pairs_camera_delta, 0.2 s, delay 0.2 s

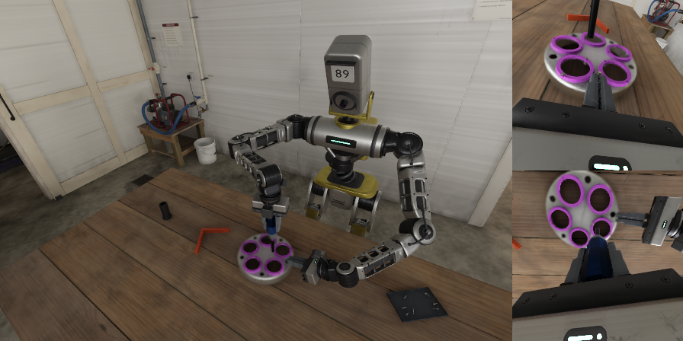R 53 191 869, 7 84 54, 94 12 -31, 33. L 130 333 941, -75 2 66, 58 -47 67, 2. Base. Camera 854, -7 -84 -54

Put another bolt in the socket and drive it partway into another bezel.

R: position x=+60 y=+6 z=-35 grip=-10 | L: position x=+21 y=+6 z=-28 rotation rx=+5.4 ry=-4.2 rz=+5.9 grip=-2 | base forward=+0 left=+0 turn_left=+0.0
